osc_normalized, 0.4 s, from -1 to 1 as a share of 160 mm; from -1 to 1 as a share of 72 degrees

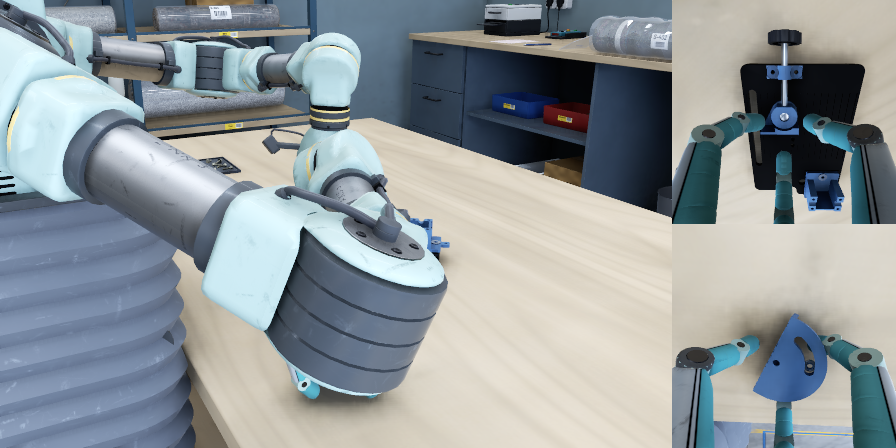R 349 -260 16, 0 0 -100, -44 -90 0, 58, tips 0 -38 146, 32 18 147, -31 18 146. L 482 44 86, -4 3 -100, 11 99 2, 48, tips 0 32 146, 28 -16 147, -28 -16 146. Base. Camera 47 -841 438, 43 84 -34, 89 -46 -1

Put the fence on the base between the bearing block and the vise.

[0.001, -0.003, 0.022, 0.000, 0.000, 0.000, 0.14, 0.000, -0.005, 0.008, 0.015, 0.011, 0.001, -0.021, 0.012, 0.003, 0.000, 0.000, 0.000, 0.000, 0.000, 0.000, 0.33, 0.000, 0.000, 0.000, 0.000, 0.000, 0.000, 0.000, 0.000, 0.000, 0.000, 0.000, 0.000]
